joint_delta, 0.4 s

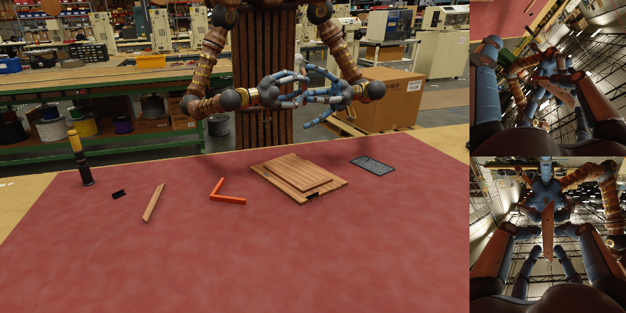R joints 71 31 -83 110 121 -68 -115, 563 -29 332, -4 99 10, -70 -9 71, 45, tips 0 -32 179, 32 0 179, 0 32 179, -33 0 179. L joints 72 31 -89 110 113 -63 -160, 563 -2 284, 0 -100 -1, 100 0 0, 18, tips 0 18 178, 116 0 177, 1 -20 179, -115 0 177. Torso joints 360. Base. Camera 1594 -454 589, -89 13 -44, 17 98 -5

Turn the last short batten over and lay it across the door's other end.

R500500500500500500500474t500507498i489500497m499489497r510500498 L500500500500500500500485t500495497i501500500m500509496r500500499 B500500500
